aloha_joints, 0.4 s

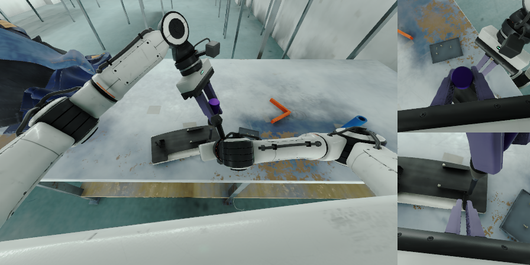R joints 54 35 -84 132 23 -93 82, 413 -84 54, 57 8 -82, 14 -99 0, 11. L joints 74 4 -59 72 90 -95 -55, 449 -99 191, -25 -43 -87, -87 50 0, 37. Torso joints 326. Base. Head -6 54. Camera 143 -8 525, 58 -6 -81, -10 -99 0
[1.287, 0.067, -1.030, 1.261, 1.565, -1.666, -0.955, 0.29, 0.948, 0.616, -1.467, 2.305, 0.409, -1.630, 1.426, 0.08, 0.326, 0.000, 0.000, 0.000, -0.105, 0.942]

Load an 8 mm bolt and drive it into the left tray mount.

[1.288, 0.067, -1.029, 1.262, 1.566, -1.667, -0.954, 0.01, 0.930, 0.613, -1.477, 2.247, 0.384, -1.575, 1.410, 0.08, 0.326, 0.000, 0.000, 0.000, -0.105, 0.942]
